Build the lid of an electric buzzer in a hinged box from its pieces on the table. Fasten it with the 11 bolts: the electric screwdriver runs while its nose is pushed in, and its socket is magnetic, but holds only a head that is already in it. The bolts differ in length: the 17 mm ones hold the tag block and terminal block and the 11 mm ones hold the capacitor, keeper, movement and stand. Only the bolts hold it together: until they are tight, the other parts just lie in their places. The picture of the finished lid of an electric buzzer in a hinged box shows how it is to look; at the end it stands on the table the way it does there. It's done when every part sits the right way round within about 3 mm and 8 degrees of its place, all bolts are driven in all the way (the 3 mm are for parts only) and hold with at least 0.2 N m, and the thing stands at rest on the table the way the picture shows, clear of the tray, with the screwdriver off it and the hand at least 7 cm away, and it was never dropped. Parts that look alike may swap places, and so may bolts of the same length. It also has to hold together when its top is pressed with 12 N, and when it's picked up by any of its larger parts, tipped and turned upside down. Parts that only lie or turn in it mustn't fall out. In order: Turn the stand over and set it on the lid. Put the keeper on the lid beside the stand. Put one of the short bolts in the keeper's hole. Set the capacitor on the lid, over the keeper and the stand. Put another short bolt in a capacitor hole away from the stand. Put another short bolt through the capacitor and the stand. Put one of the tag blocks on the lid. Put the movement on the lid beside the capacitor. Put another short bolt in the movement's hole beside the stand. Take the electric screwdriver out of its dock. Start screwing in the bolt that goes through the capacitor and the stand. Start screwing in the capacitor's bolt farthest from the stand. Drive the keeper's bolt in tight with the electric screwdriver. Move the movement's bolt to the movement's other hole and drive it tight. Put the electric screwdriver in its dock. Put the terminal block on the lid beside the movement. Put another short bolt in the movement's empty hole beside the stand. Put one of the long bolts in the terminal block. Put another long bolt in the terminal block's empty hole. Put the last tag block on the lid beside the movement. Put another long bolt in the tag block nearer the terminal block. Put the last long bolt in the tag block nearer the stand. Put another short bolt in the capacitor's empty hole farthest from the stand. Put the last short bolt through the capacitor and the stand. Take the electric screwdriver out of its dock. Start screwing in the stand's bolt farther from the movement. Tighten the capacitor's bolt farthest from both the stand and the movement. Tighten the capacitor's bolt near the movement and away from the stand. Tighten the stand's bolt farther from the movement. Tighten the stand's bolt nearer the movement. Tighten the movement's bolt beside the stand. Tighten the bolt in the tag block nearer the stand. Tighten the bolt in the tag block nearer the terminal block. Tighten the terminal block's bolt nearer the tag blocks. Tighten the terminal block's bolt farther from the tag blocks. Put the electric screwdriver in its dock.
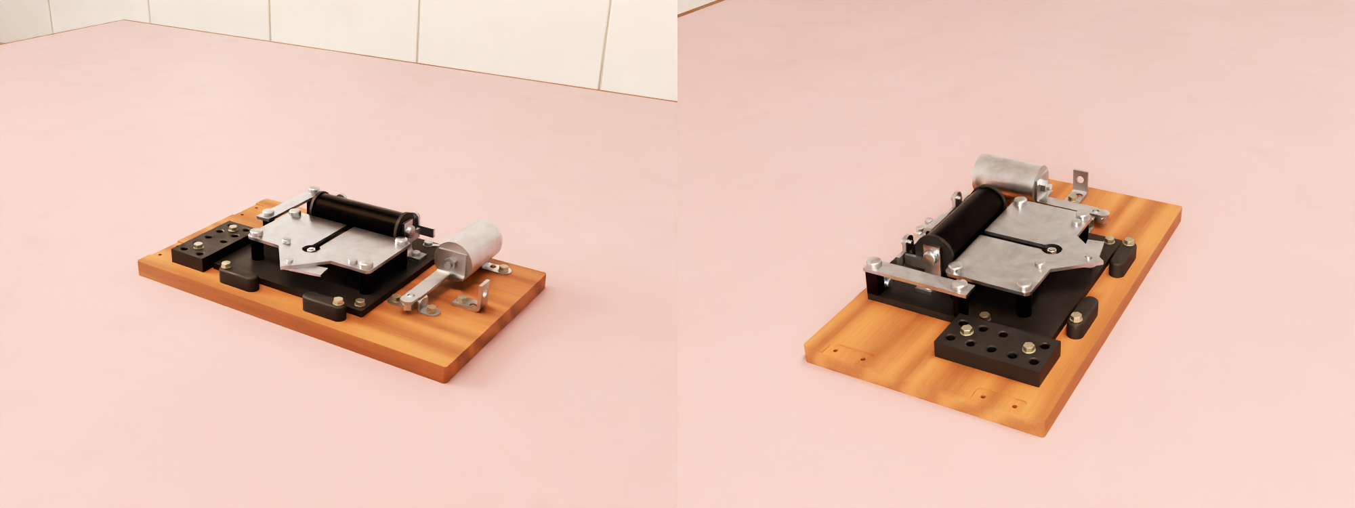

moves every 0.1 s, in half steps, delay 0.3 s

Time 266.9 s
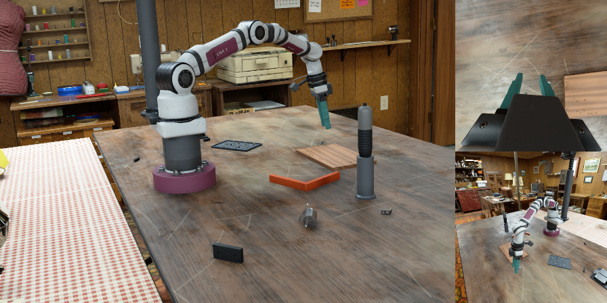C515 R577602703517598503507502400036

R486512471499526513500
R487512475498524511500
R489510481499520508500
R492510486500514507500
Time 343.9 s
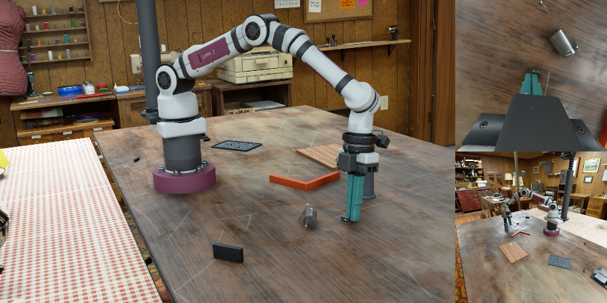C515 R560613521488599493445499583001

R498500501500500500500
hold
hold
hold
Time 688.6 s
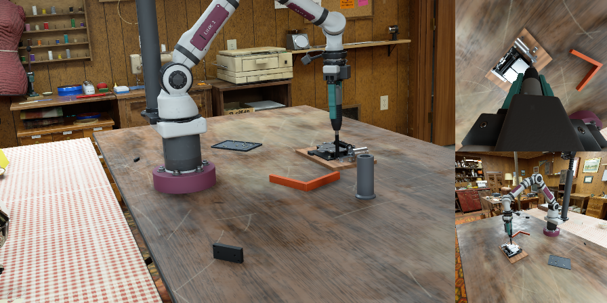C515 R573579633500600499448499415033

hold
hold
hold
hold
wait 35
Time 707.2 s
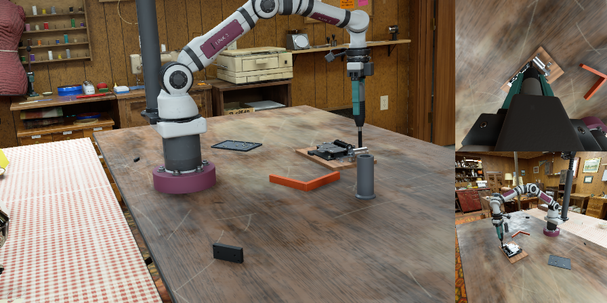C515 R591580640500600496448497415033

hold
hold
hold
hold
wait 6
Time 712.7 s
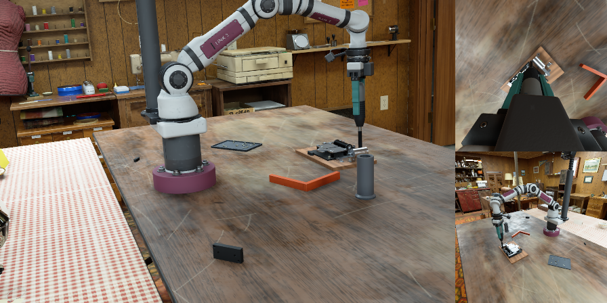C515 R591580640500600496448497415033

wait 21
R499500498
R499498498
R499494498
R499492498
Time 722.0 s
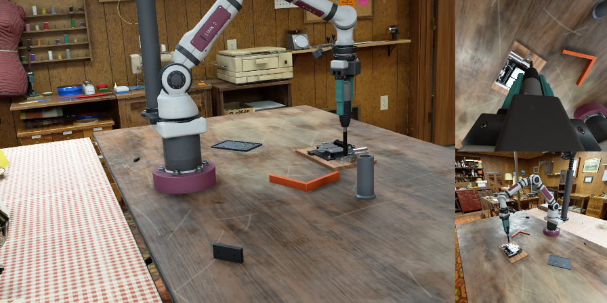C515 R579576625498600501432499427033

R498502501
R499502498
hold
R500500500
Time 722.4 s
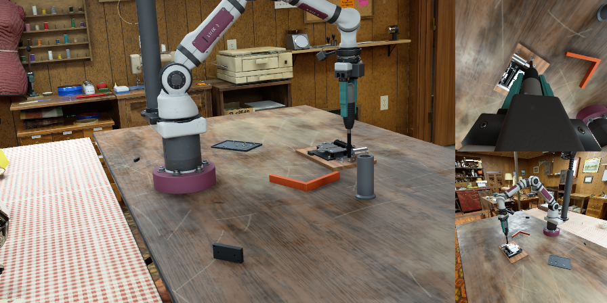C515 R581577626498600501431499427033

R500500500
R502500499
hold
R502498499
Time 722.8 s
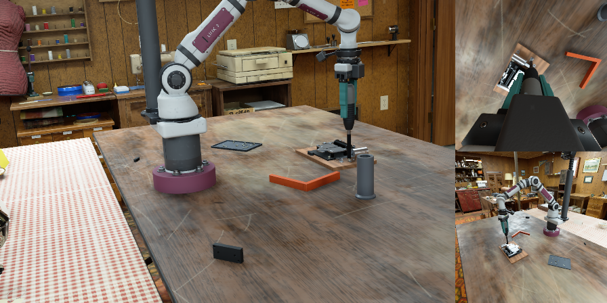C515 R580578626498600501431499427033

R503500500
hold
R503504500
R503504500
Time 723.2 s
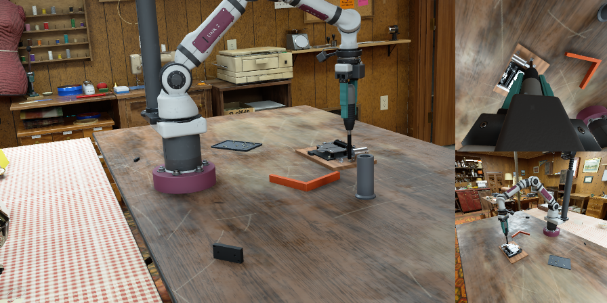C515 R581578626498600501432499427033

R503506500
hold
hold
R502504499
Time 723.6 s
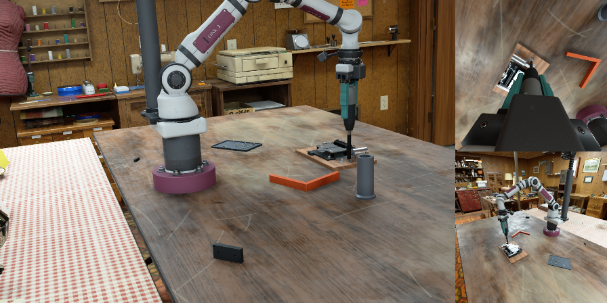C515 R581579626497600501432498427033

hold
hold
hold
hold
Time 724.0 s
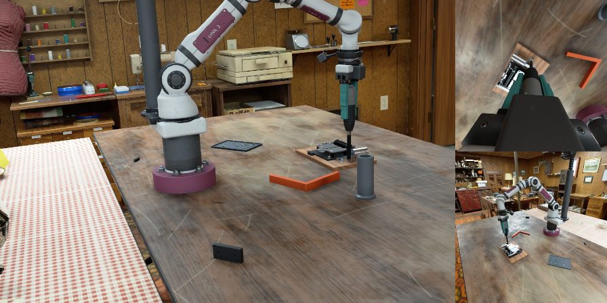C515 R581579626497600501432499427033

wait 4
R502500499
R502496499
R500494500
R498492501
R498490501
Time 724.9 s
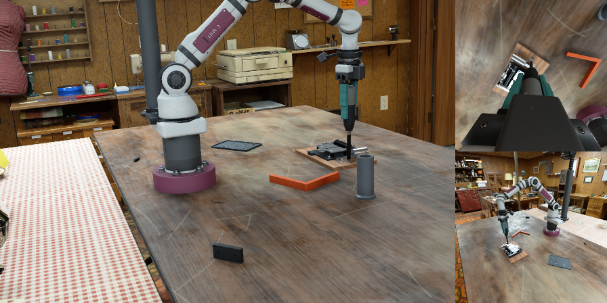C515 R580579626497600501432499427033

R500492500
hold
hold
hold
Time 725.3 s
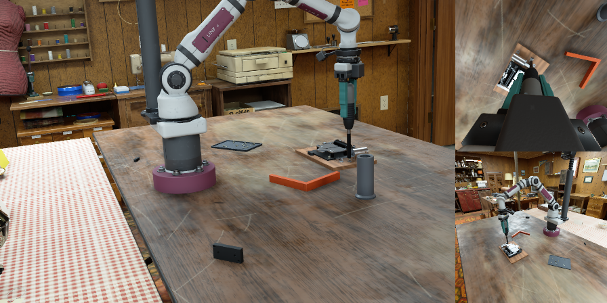C515 R580577626498600501432499427033

hold
hold
hold
hold
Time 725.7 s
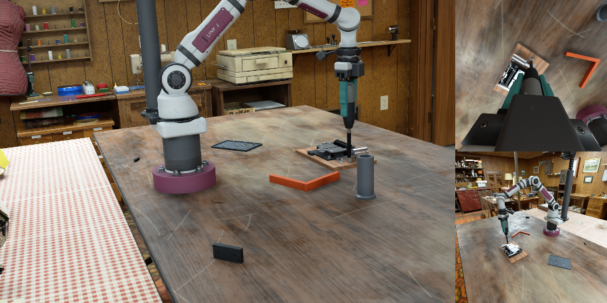C515 R580577626498600501432499427033

R498498501499502498500
R495498504496502495500
R489498505496500491500
R480496507492500486500
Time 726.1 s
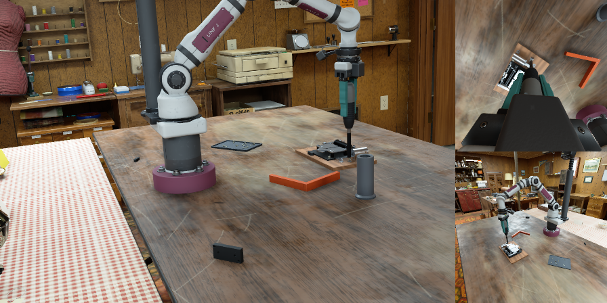C515 R580577626498600501432499427033

R473500507492502479500
R468506506493502473500
R468508504495500474500
R468506501499498476500
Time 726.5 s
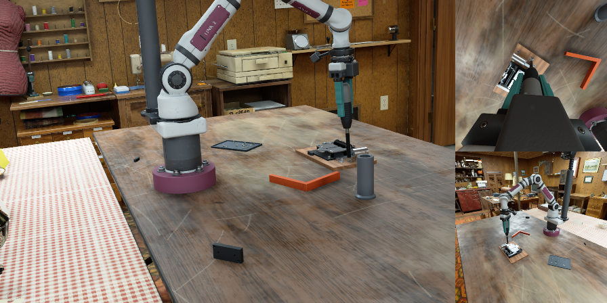C515 R578577627506600497431502428033

R474504499503498478500
R479502495505496484500
R485500496505498489500
R490500497504500495500
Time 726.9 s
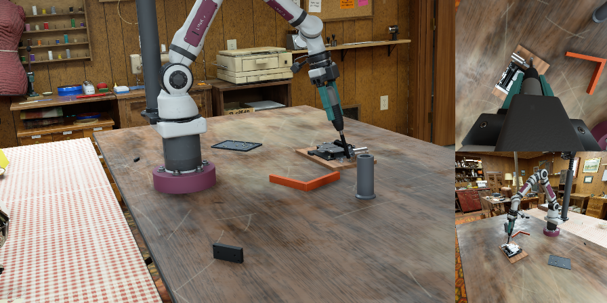C515 R571579628526596494432514428033

R494500499503498498500
hold
R500498500499500498500
hold
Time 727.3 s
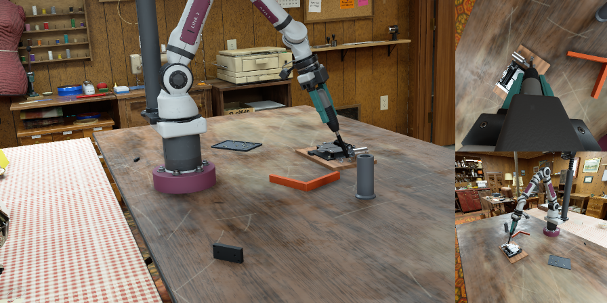C515 R568580627535594497435522427033

hold
hold
hold
hold
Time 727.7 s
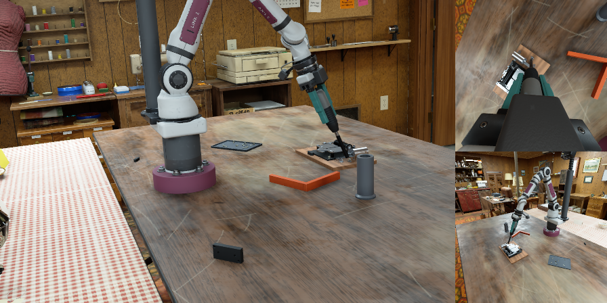C515 R568580627536593498436523427033

hold
R500500497
R502502496
R503504498
R503502500
R503502500
R503502500
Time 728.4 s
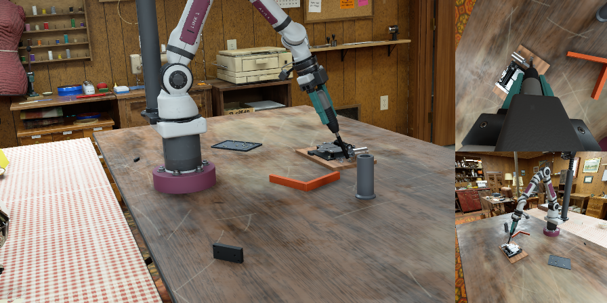C515 R568580627536593498436523427033

R502504499
hold
hold
R500504500
R502502499
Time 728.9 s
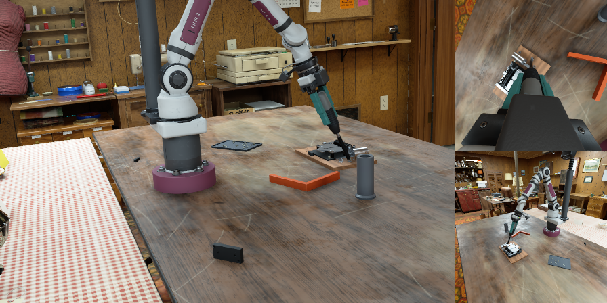C515 R568581627536593498436524427033

R503502500501500504500
R504500499500500507500
R507500500500500507500
R510500497502500509500
R512498499501500512500
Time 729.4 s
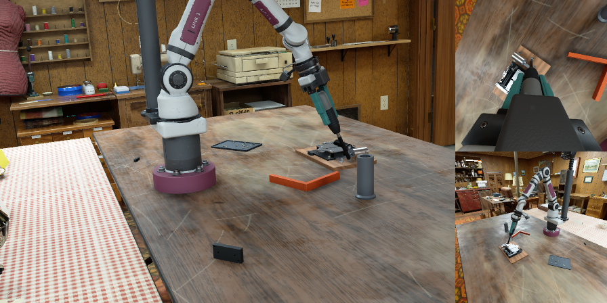C515 R569581627536593498436523427033

R513498501499500513500
R514498499499500513500
R514498499501500514500
R516500498501500514500
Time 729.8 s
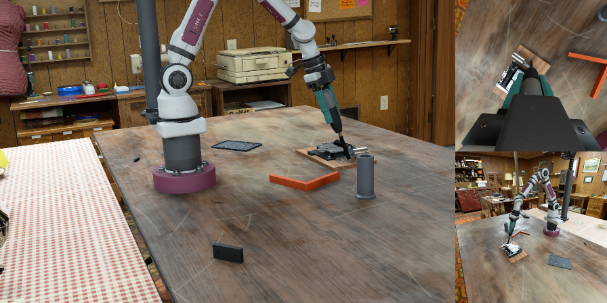C515 R571580627529596499434519427033

R516500498501500514500
R518498497499500513500
R518500497501500512500
R516502498501500512500
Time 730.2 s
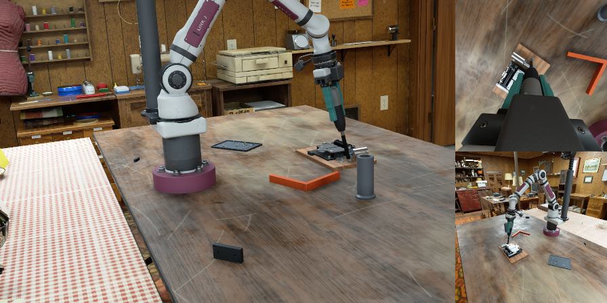C515 R574579627518598499433512427033

R516502498501500512500
R514502499501500512500
R513504501502500509500
R510504500500500507500
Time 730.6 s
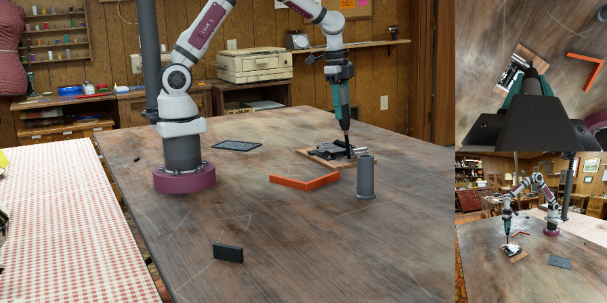C515 R577578626508600500432505427033

R507504500
R506502501500500503500
hold
R500504500
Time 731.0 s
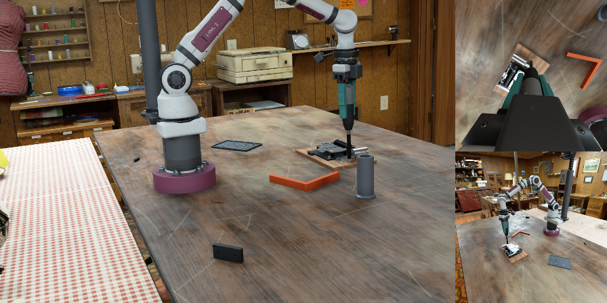C515 R580578626501600501431501427033

R500506500
R498508501
hold
hold
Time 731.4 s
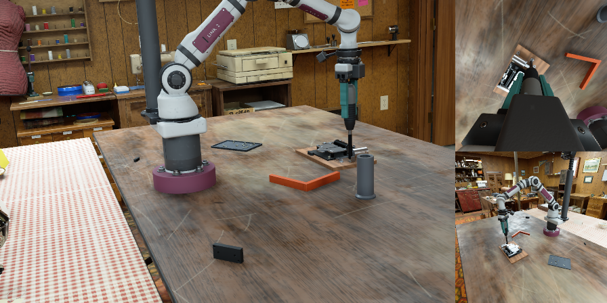C515 R581578626499600500431499427033

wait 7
R498502501
R500498500
R500496500
R502494499
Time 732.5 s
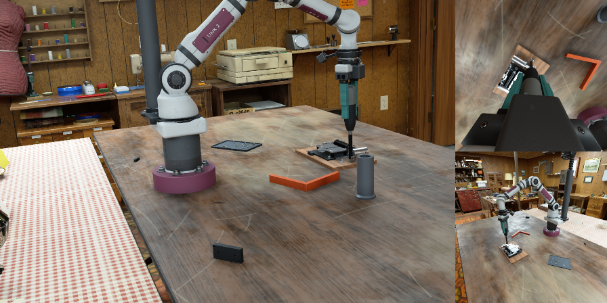C515 R581579626499600500431499427033

R502492499
R500492500
R500492500
hold
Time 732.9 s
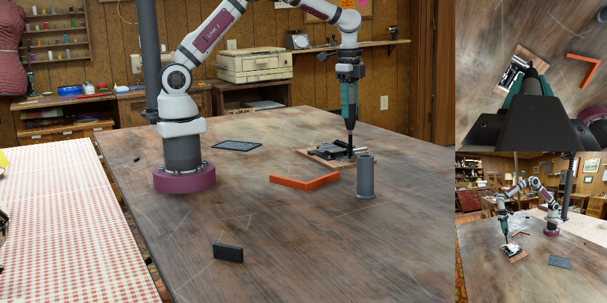C515 R581578626499600500431499427033

hold
hold
hold
hold
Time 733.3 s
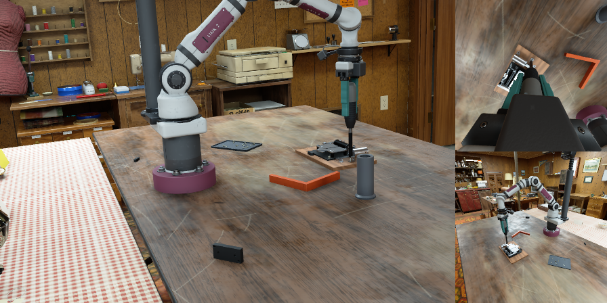C515 R581577626499600500431499427033

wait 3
R502498496504500502500
R507498490509500506500
R513500481514500509500
R515500474517500510500
R514502472520500510500
R512504476516500508500
R509506486509500506500
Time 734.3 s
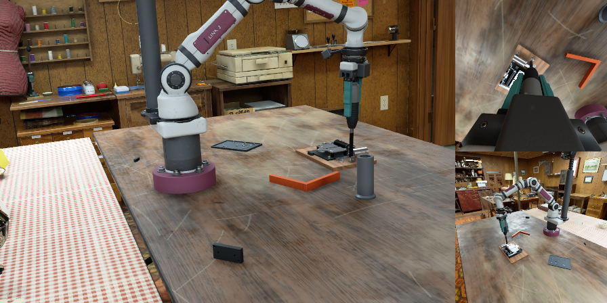C515 R583577623494600507432501427033

R505506494505500504500
hold
hold
hold
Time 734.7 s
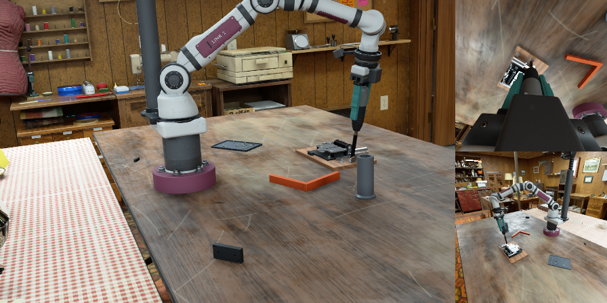C515 R585578619488598518431505427033

hold
hold
hold
hold
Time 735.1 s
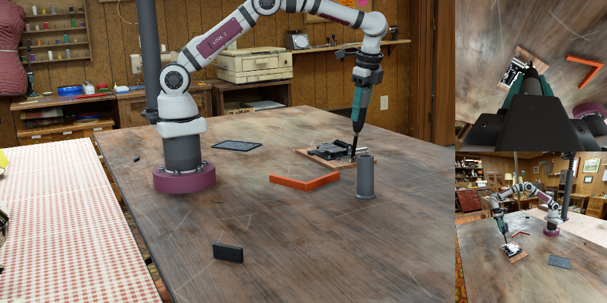C515 R586578618487597519431505427033

hold
R500500500
R498502501
R497502502
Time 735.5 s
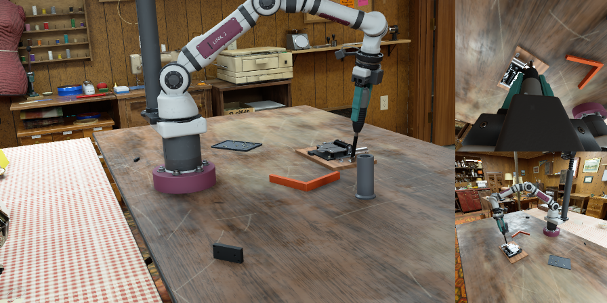C515 R586578618487597519431505427033

R498500501
R498502501
R498504501
R497506502
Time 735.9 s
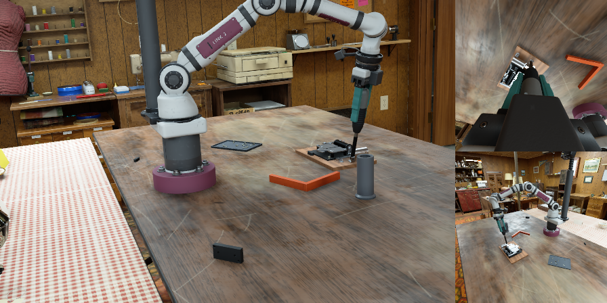C515 R585579618487597519431505428033

hold
hold
hold
R500506503
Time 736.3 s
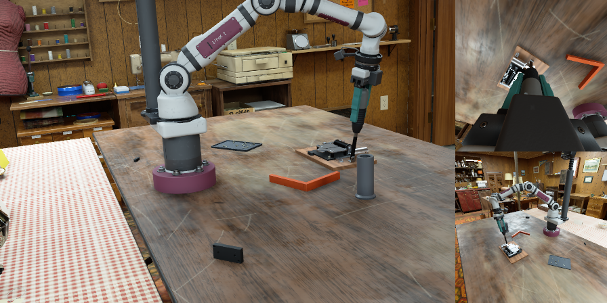C515 R585579619487597519431505428033

R500504503497500500500
R498504504496500498500
R496502505495500496500
R496500508495500496500
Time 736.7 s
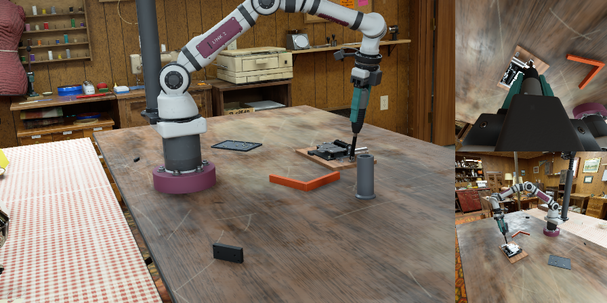C515 R585579619487597519431505428033

R494500509493500498500
R494500509493500498500
R493500508495500496500
R493498508495500496500
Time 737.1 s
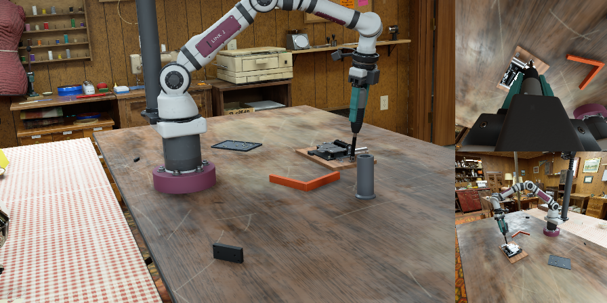C515 R585579620490598516431504427033

R493500510493500498500
R494500512493500498500
R494500512495500496500
R494502512496500498500
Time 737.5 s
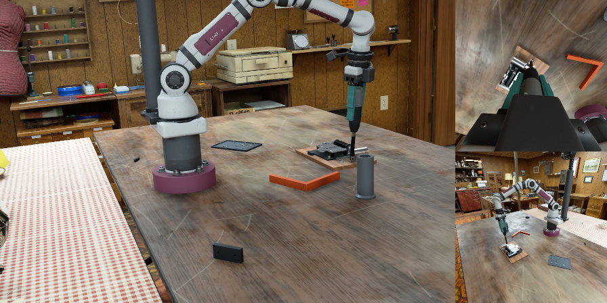C515 R583579622493599510431503427033

R495502511496500498500
R494502509499500498500
R496502508499500498500
R496502508
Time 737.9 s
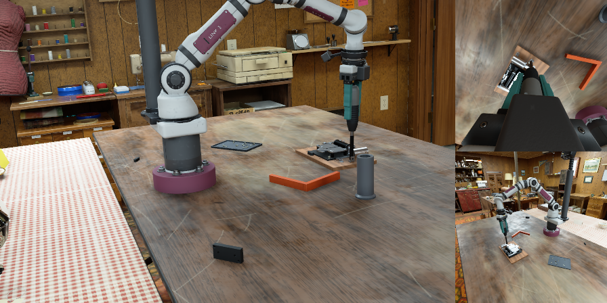C515 R582579624496600504431500427033

R498502507502500499500
hold
R498502504503500500500
hold
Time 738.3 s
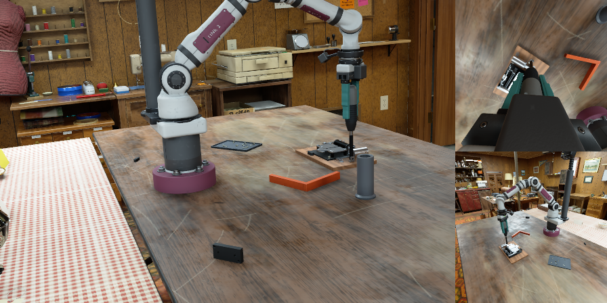C515 R582579625498600500431499427033

R498504504
R498506504
R498508504
hold
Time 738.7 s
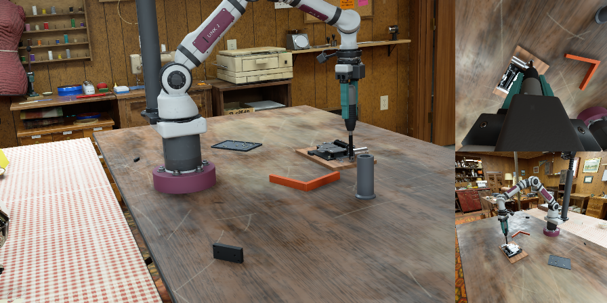C515 R581579625499600498431498427033

hold
hold
hold
hold
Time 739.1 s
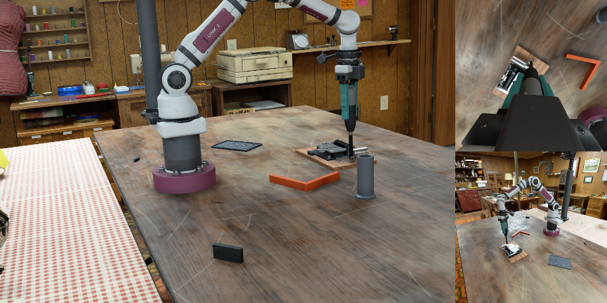C515 R581579626499600498431498427033

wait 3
R498502501
R500498500
R500496500
R502496499
R503494498
R503490498
R502490499
